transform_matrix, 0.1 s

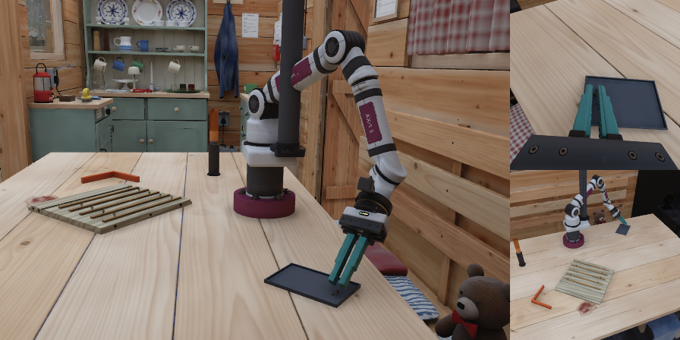R -60 497 790, 54 55 -64, 71 -70 0, 8. Camera 188 1221 1149, -13 -97 -22, -99 12 2
matrix: 0.450 0.715 0.536 -0.060 0.460 -0.700 0.547 0.497 0.766 0.001 -0.643 0.790; gripper: 0.008

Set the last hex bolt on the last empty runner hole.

matrix: 0.474 0.676 0.564 -0.059 0.435 -0.737 0.517 0.497 0.765 0.000 -0.643 0.786; gripper: 0.009
